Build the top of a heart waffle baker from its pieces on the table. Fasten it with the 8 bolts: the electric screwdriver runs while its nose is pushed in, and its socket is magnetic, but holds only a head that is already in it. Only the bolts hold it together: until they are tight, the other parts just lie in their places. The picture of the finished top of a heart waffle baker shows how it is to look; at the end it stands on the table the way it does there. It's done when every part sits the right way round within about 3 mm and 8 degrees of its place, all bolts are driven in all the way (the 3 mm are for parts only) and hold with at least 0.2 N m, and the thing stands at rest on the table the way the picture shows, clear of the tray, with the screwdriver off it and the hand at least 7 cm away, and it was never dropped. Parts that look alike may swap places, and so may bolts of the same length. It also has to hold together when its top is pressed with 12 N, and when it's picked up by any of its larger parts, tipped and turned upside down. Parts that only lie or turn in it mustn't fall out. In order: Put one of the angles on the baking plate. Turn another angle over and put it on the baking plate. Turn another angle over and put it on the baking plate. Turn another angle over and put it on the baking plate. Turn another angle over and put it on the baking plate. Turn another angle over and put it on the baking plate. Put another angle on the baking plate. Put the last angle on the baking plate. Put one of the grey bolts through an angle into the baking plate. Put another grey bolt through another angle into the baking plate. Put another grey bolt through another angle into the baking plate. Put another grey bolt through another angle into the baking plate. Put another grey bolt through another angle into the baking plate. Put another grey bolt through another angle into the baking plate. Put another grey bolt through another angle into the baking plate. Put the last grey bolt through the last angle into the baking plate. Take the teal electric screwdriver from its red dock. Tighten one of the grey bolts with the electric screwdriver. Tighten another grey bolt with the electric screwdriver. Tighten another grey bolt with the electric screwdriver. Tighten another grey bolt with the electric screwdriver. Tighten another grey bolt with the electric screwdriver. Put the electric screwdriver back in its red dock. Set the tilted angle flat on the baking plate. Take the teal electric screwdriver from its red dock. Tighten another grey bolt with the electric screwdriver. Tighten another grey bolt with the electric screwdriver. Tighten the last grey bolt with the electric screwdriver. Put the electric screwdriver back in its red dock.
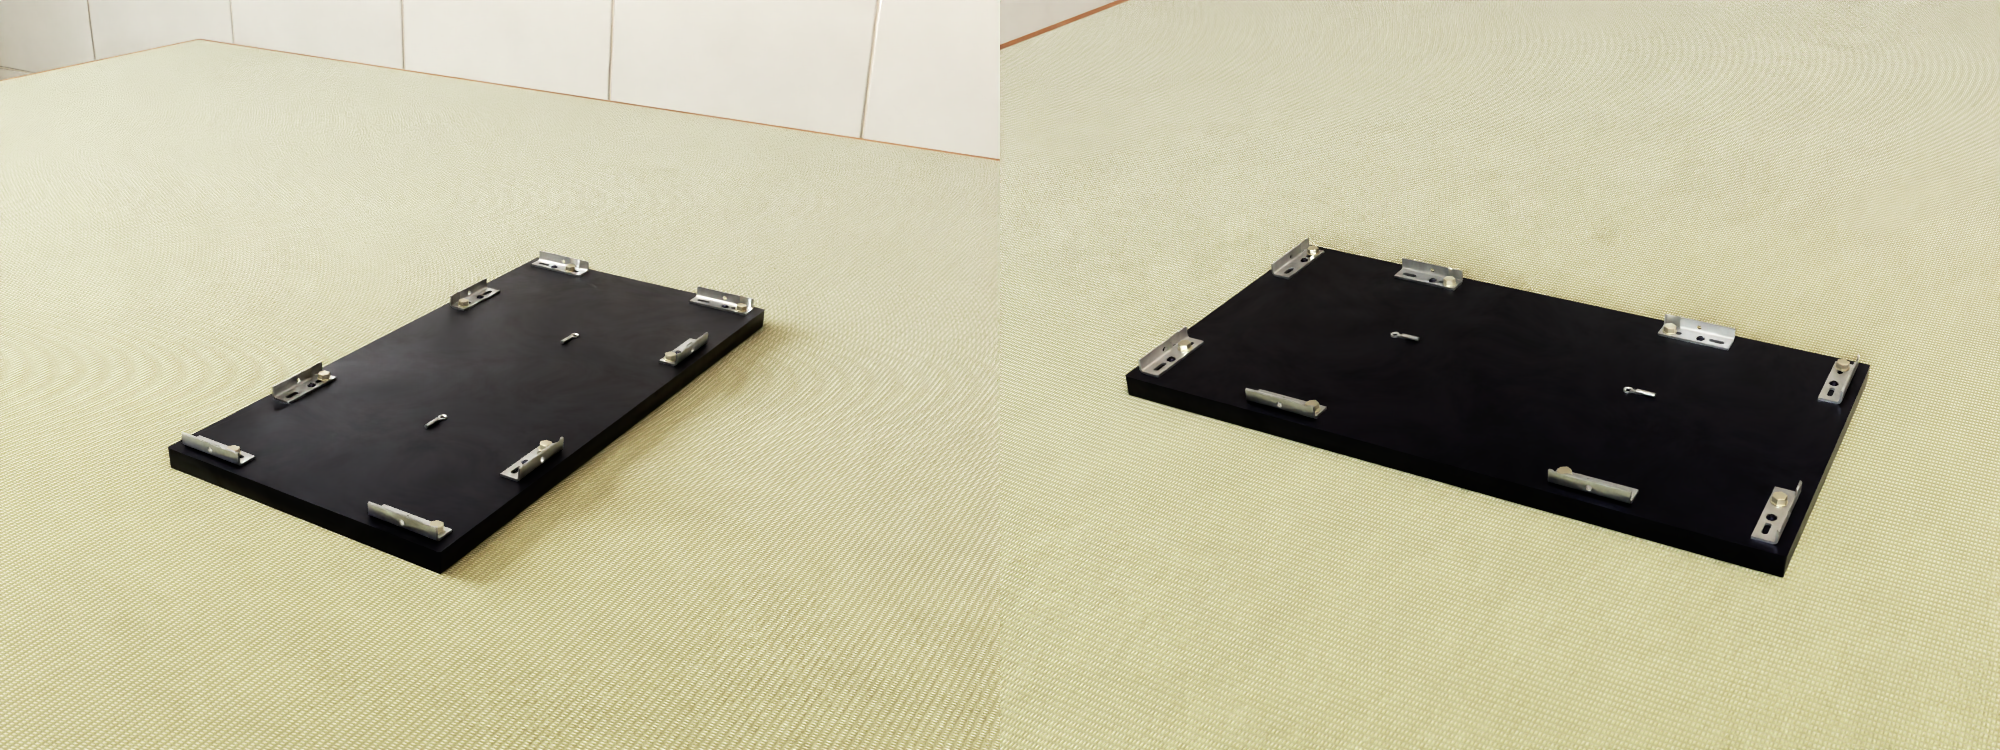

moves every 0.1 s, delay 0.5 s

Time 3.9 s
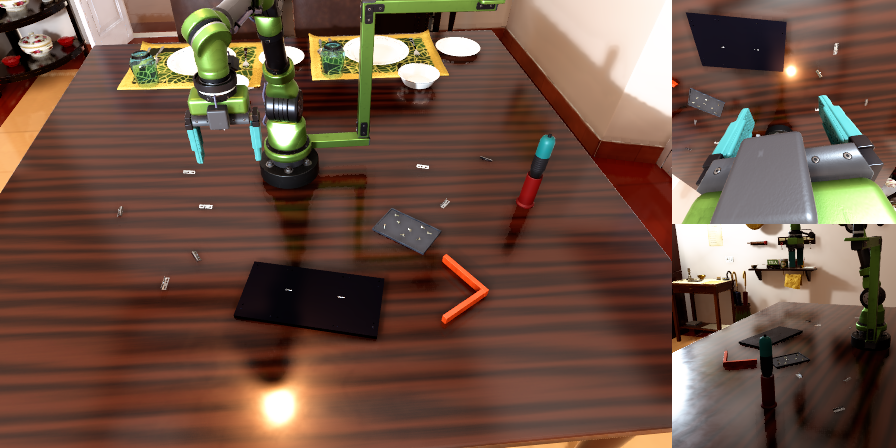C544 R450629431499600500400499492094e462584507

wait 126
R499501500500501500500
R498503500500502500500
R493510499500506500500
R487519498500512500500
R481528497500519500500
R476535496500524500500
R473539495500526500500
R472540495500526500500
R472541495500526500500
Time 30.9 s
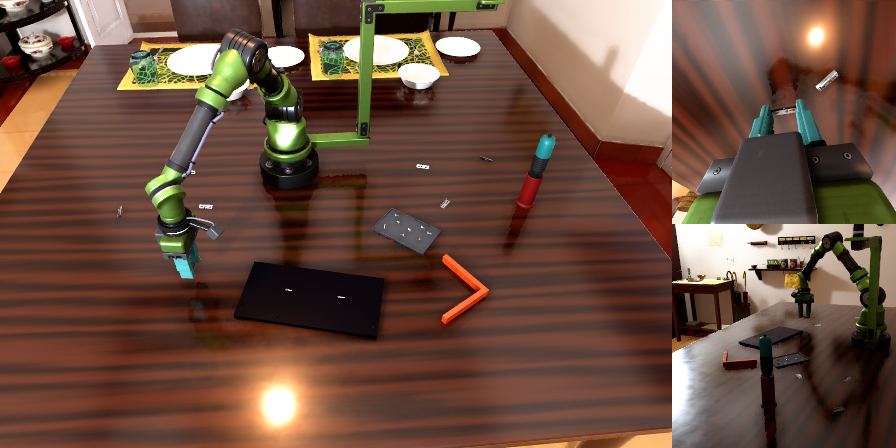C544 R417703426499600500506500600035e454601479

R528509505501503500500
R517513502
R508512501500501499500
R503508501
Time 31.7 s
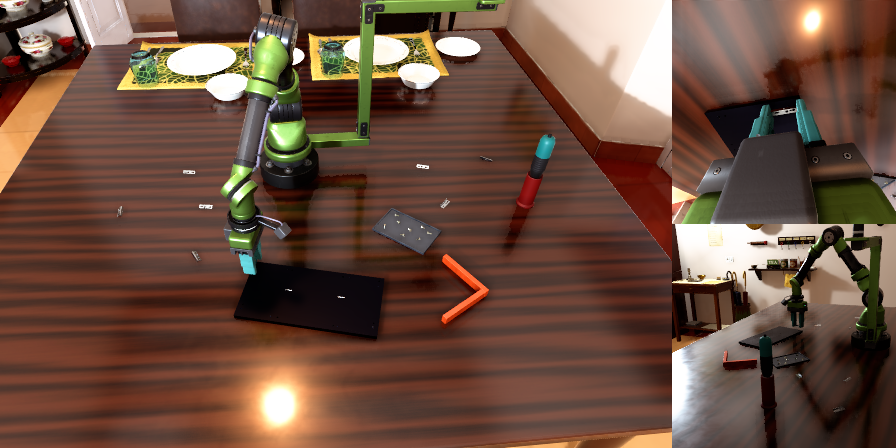C544 R451707432499600500516500599035e470595485

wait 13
R500502500
R500505501
R500505501
hold
R500502500
hold
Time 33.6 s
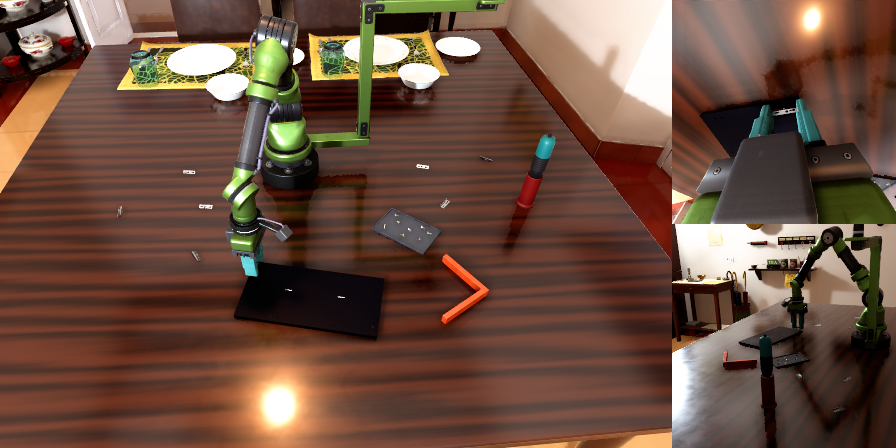C544 R452708432500600500517500599035e470596484

R500502500
hold
R500502500
hold
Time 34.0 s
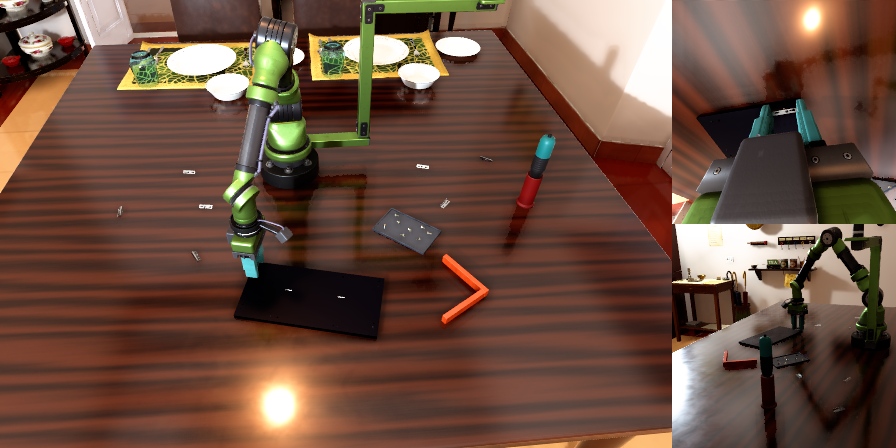C544 R452710432500600500517500599035e470596483

hold
hold
hold
R500501500
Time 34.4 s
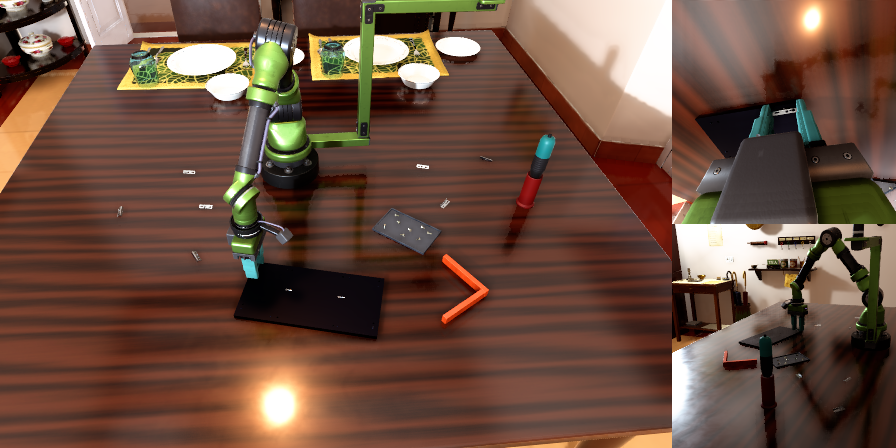C544 R452710432500600500517500599035e470597483

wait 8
Re506502498
R500501500500501500514
R500501500500500500510
hold
hold
R499502497499500501500
hold
hold
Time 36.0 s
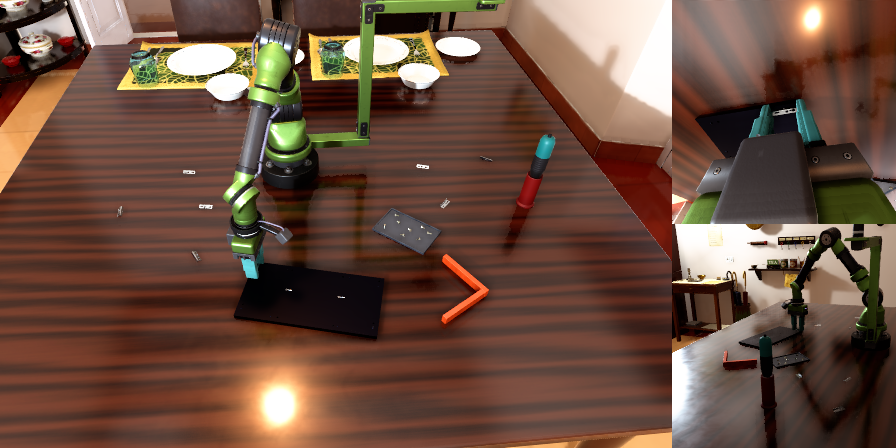C544 R452710432500600500517500598035e471597482

hold
hold
hold
hold
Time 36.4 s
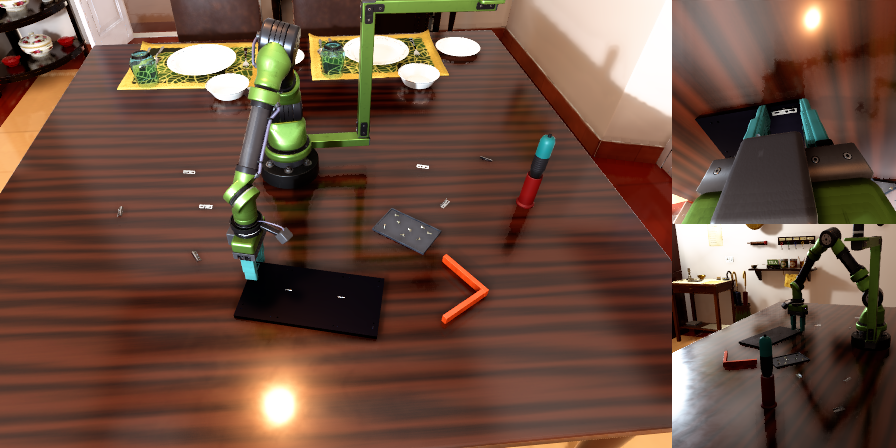C544 R452710433500600500517500599045e471597483

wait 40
R500500499
R500497500500500500540
R498489500500502500540
R496481500500505500540
R492482501500512501540
R487488502501521501540
R482495504501529501531
R479499505501534502500
R478500506501537502500
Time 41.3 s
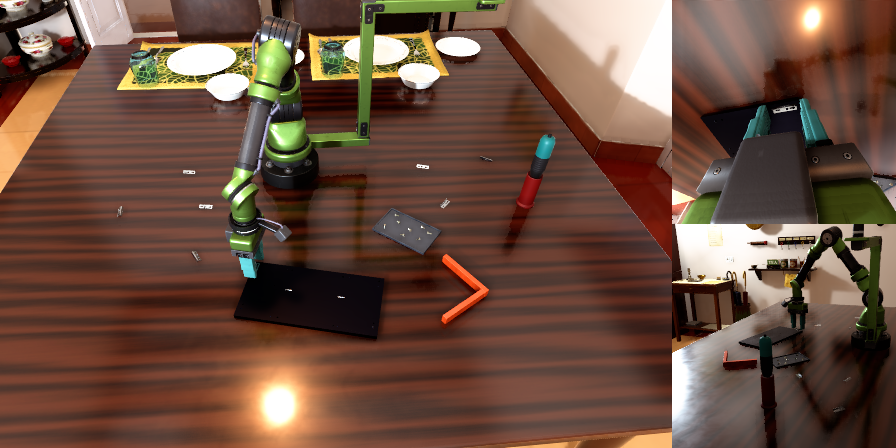C544 R451707432500600500520500598045e471596484

R477500506501537502500
R478499506502537501500
R479499506502537501500
R479499506502537501500
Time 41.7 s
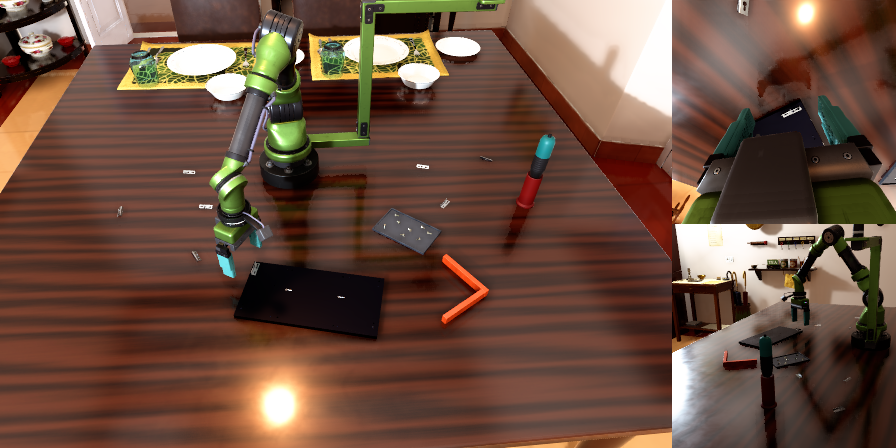C544 R446703433499600501547500588092e472594486

R479500505502537501500
R478501506502537500500
R479501506501537500500
R479500505501537500500
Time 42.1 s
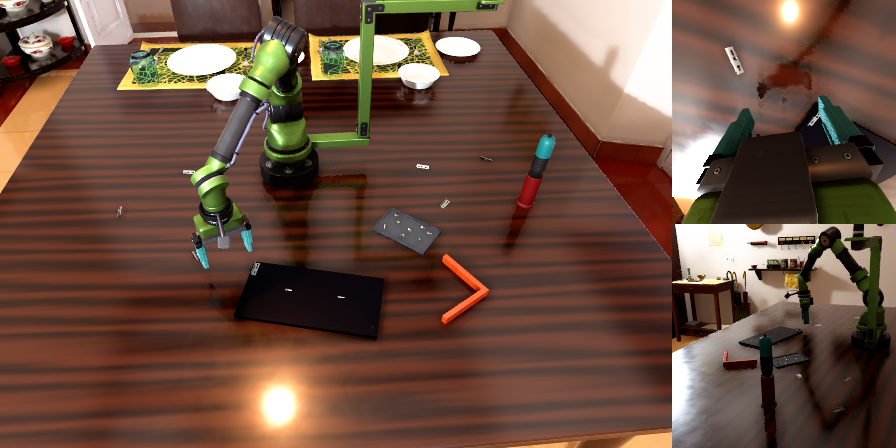C544 R435702436498600505591500542094e473597483

R480500505502537499500
R480500505502536499500
R481500505502534499500e490509491
R484503504501528499500
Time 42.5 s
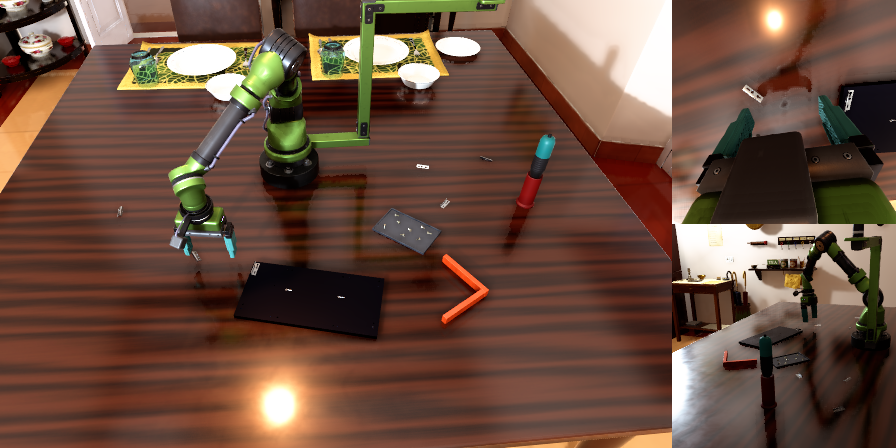C544 R425702439501600508599500485094e473601478

R489507504501520500500
R494509502500511500500
R498509501500505500500
R500506500
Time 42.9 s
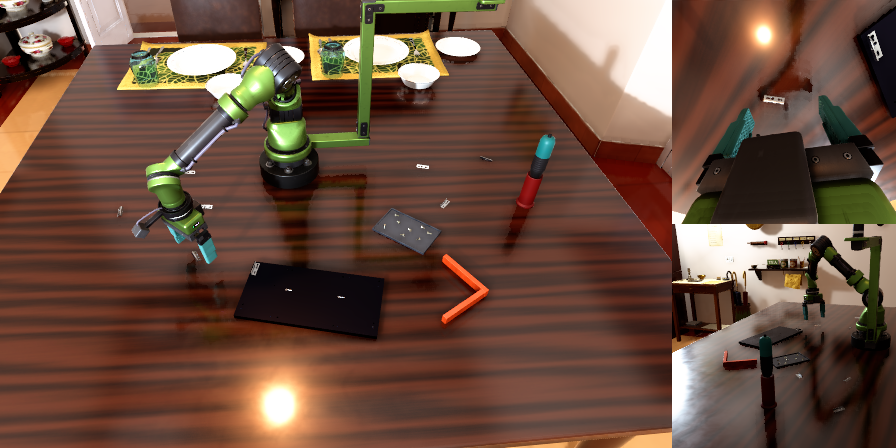C544 R416702441507599508575500434094e470606472

hold
hold
R500500500
hold
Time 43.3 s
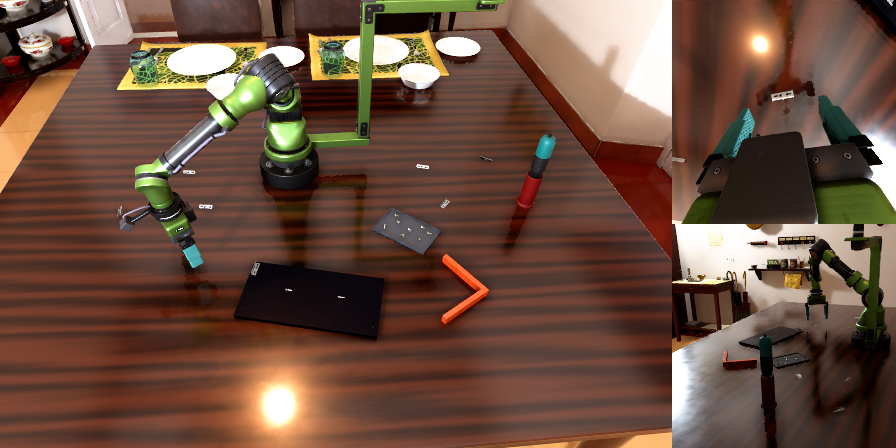C544 R412705443510599507556500417094e467609469

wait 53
R500500500500500500460
R500502500500500500460
R500504501500499500460
R499505501500499500460
R499504500
R500504500500499500500
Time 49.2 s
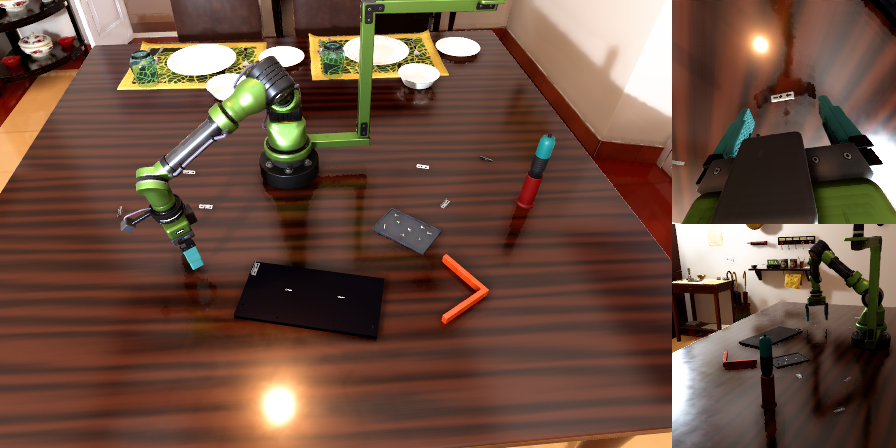C544 R412706443510599507555501416094e467610468

R500505500
R500505500
R500505499
R500505499
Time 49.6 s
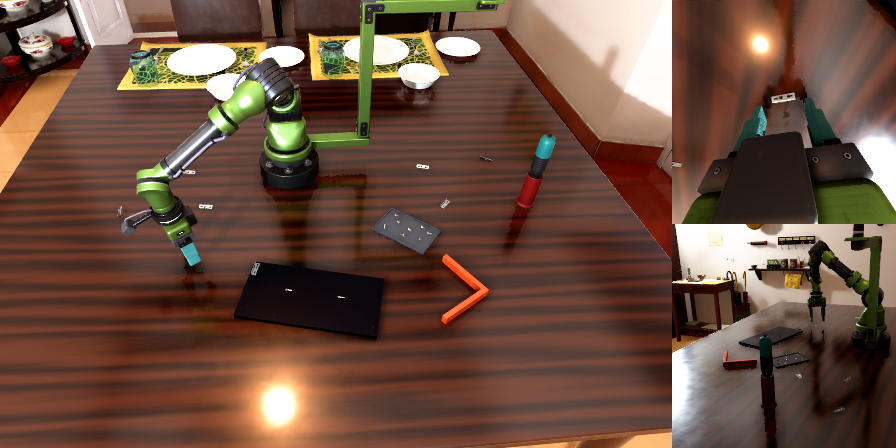C544 R412708443510599507555501417054e466611468

R499505500
R499503500
R500502500
R500502500
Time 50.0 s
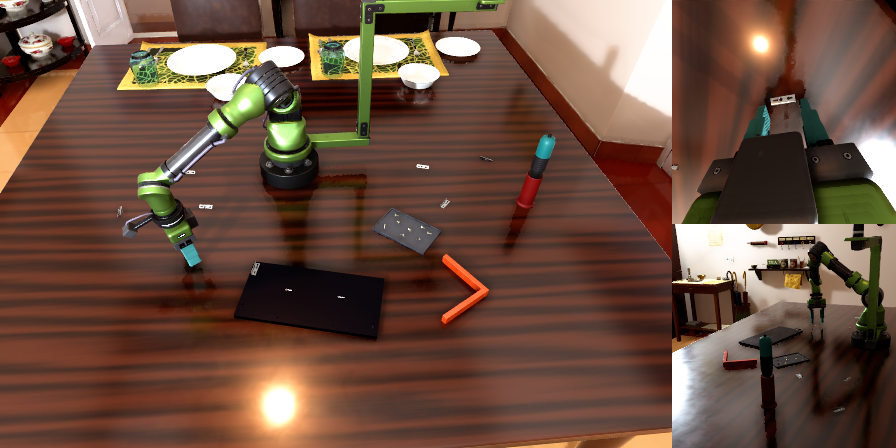C544 R412710443510599507556501417046e466612467

R500502500
R500502500
R500502500
R500500500
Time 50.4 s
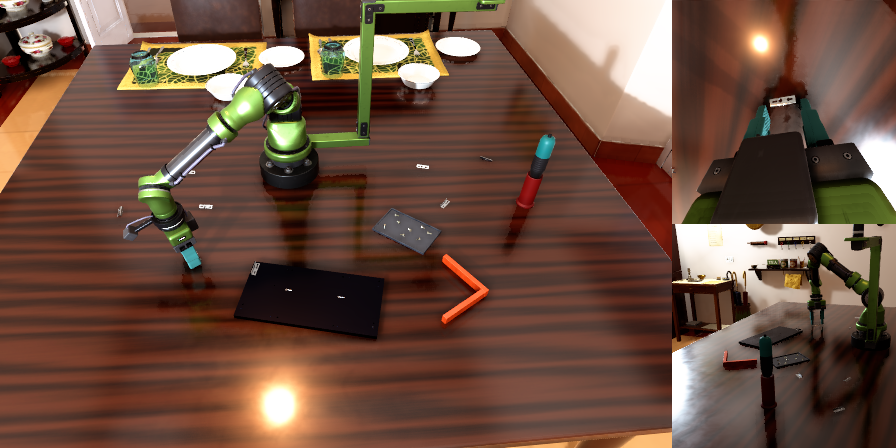C544 R411712443510599507556501417046e466613466

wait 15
R500500500500500500477
hold
hold
hold
hold
hold
hold
hold
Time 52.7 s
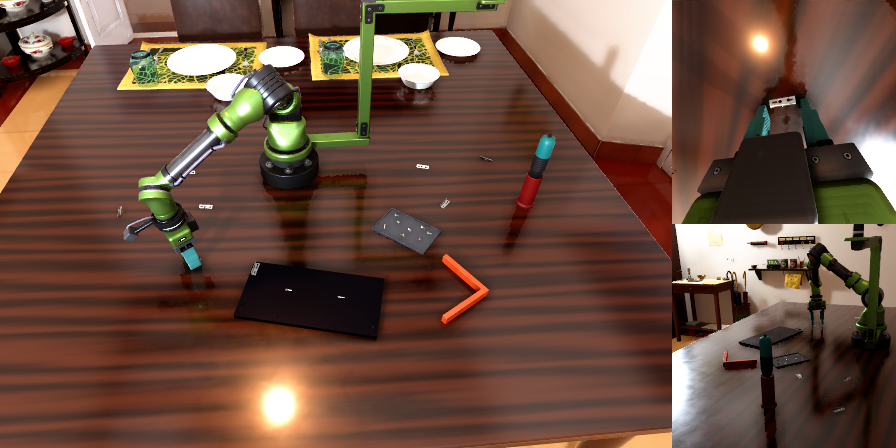C544 R411713443510599507556501417046e465614466

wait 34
R500499500
R500497500
R501492499500499500500
R502483499500497500500
R503479498499494500500
R507482495499490501500
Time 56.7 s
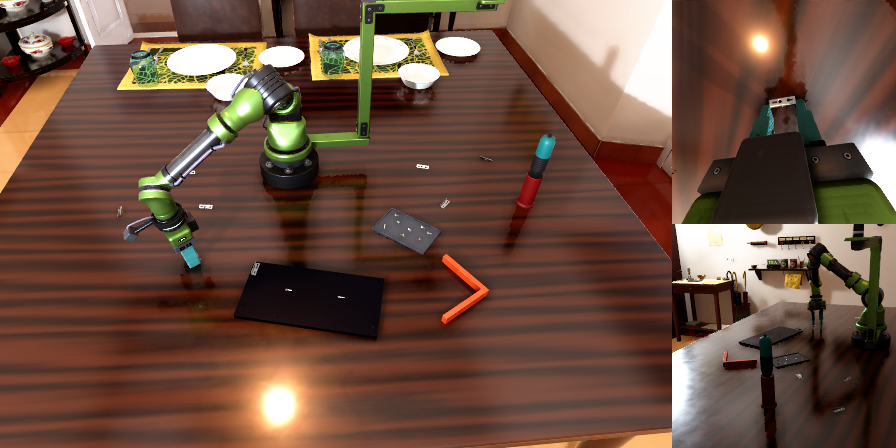C544 R411713443510599507556501417035e465614466

R511487492499485502500
R513493490499480502500
R515498490499478501500
R515499489498478501500
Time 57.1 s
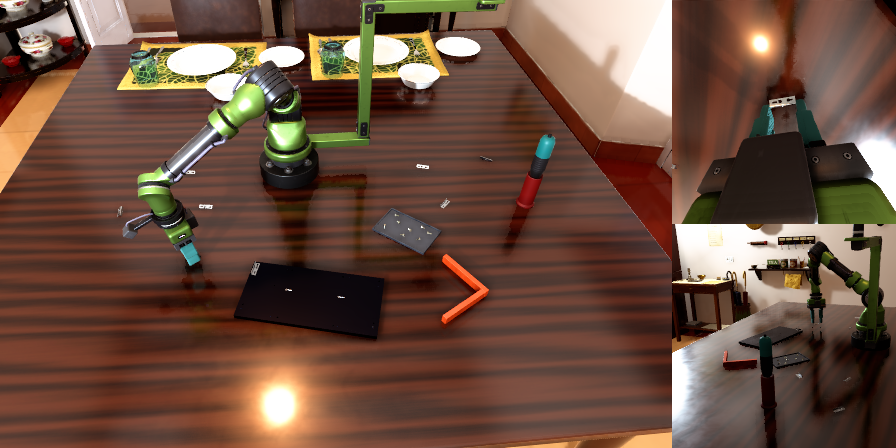C544 R412710443510599507557501418035e466611467

R515500489497478501500
R515499490497477501500
R515499490498477501500
R515500489498478501500
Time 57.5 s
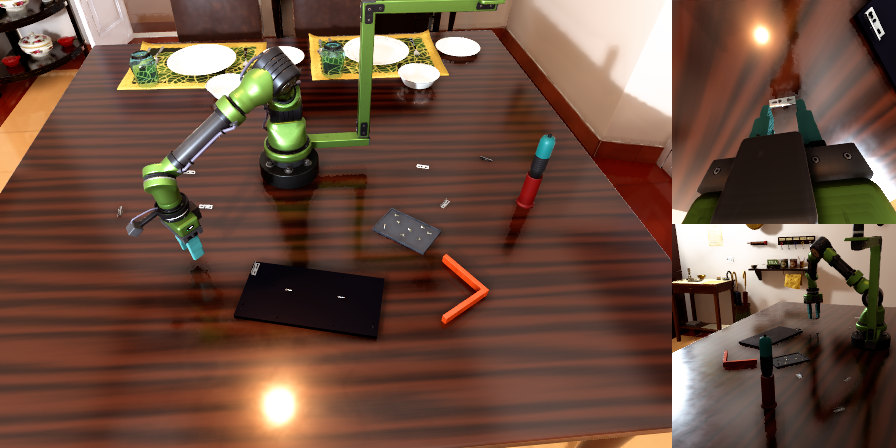C544 R416703439506600507575501433035e470607471

R516500488496478500500
R515501488493478500500
R515501487488478500500
R517500485481478498500
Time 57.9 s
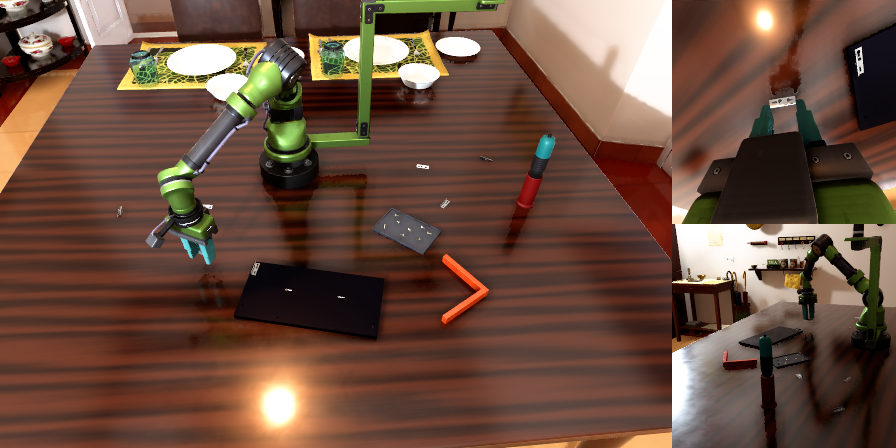C544 R423702434502600505593500463035e473604474

R518499483477478496500
R519498483475478494500
R519496484475478491500
R519496486476478489500
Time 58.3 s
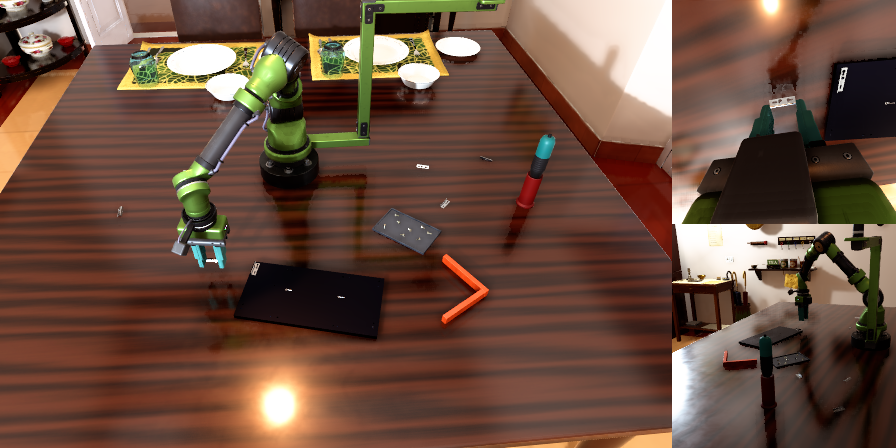C544 R430702429500600499600500497035e474601477

R520496487477478488500
R522495487478478486500
R522494487479478483500
R522495489480477481500
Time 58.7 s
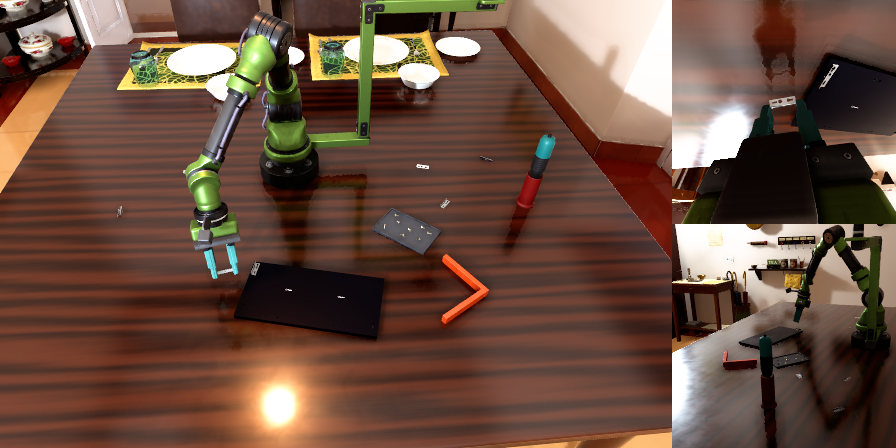C544 R438702422511594468595500531035e464594486

R521495490482478480500
R519494492485480480500
R515495494488483481500
R510500496491488486500
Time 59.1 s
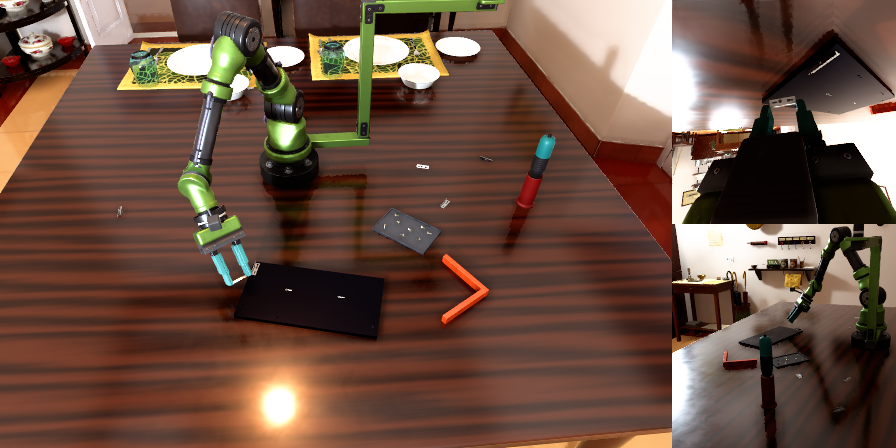C544 R447701416541574447579500561035e449596486

R506506498495493492500
R503512500
R501515500500499499500
R500512500
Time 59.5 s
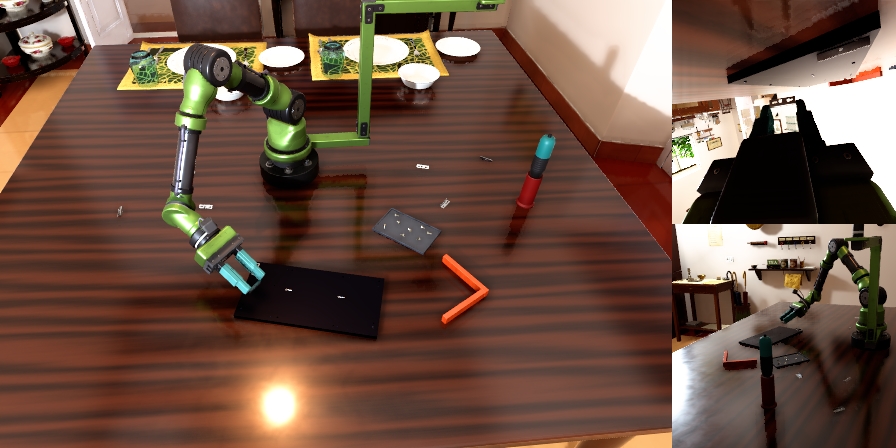C544 R457698412576542451554500584035e433609478

R500508500
hold
hold
hold
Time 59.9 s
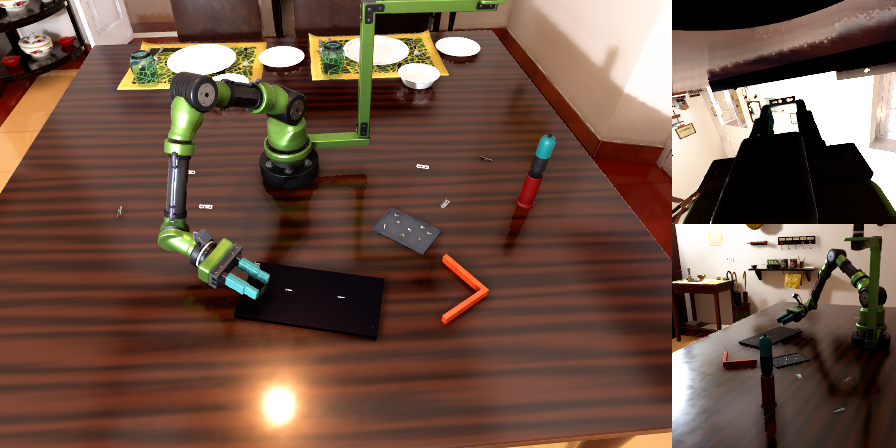C544 R460700411587527458543500590035e426620474

hold
hold
R500501500
R500502501
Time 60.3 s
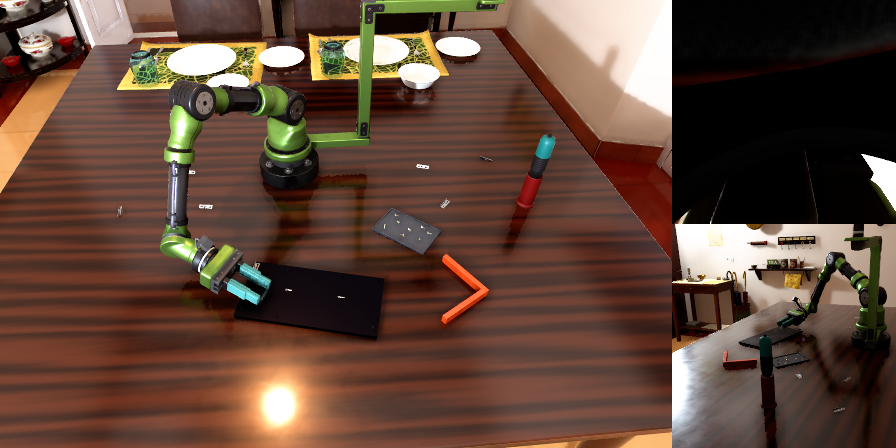C544 R460704411587526458543500590035e425623473

R500503501
R500503501
R500503500
R500503500
R500503500
hold
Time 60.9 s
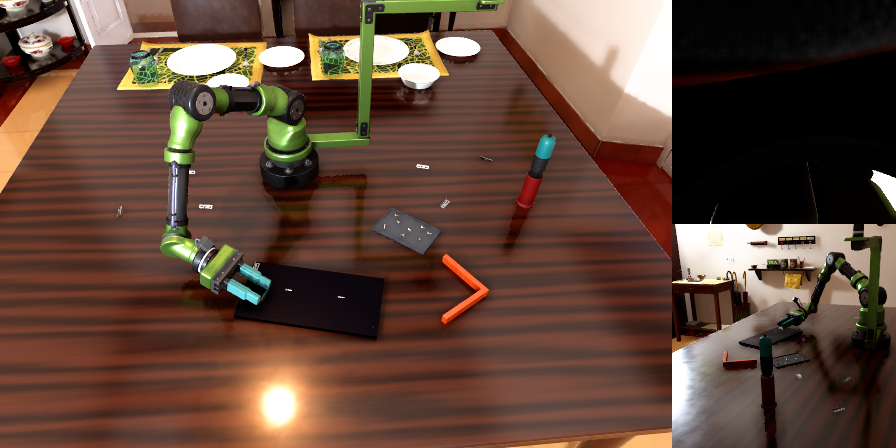C544 R460705411587526458543500590035e425623473

R500500500
hold
hold
hold
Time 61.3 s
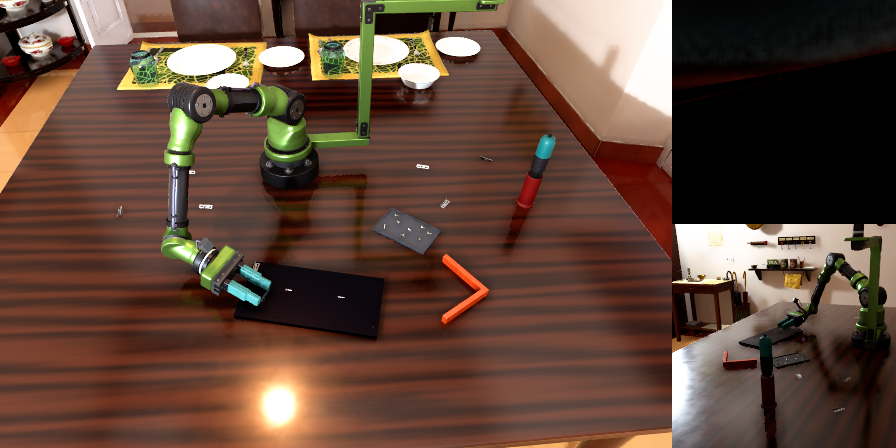C544 R460706411587526458543500590035e424624472

hold
hold
hold
R500500500500500500515
hold
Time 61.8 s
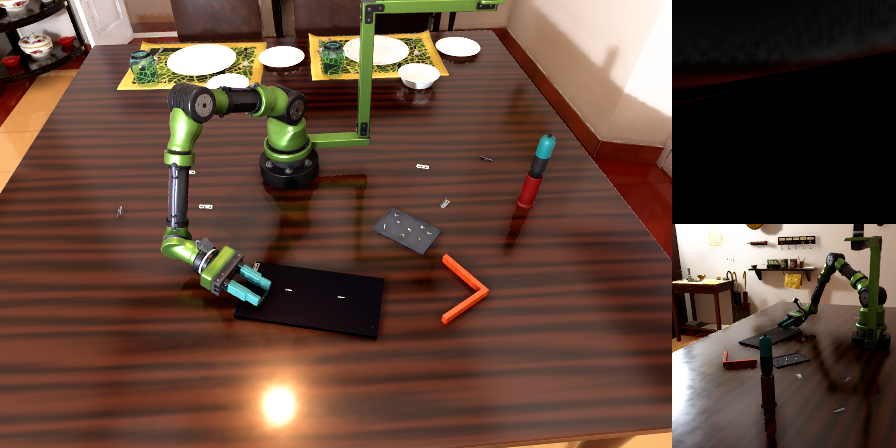C544 R460706411587526458543500590035e424624472

hold
hold
hold
hold
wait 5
